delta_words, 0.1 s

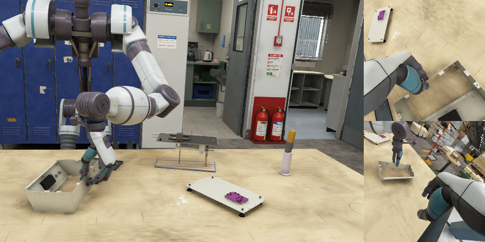R -694 258 1079, 0 100 0, 64 0 -76, 47, tips 21 24 153, 30 91 155, 6 92 154. L -286 466 1010, -50 87 7, -86 -50 11, 2, tips 22 -46 153, 29 -68 155, 5 -69 155. Base. Camera 532, 2 24 97, 100 -6 0

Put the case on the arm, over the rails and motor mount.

R away 1 close 1t500500499i500499500 L right 18 up 28 away 15 cw 5 tipleft 1 close 2t501482494i500511495m501508496 B500500500
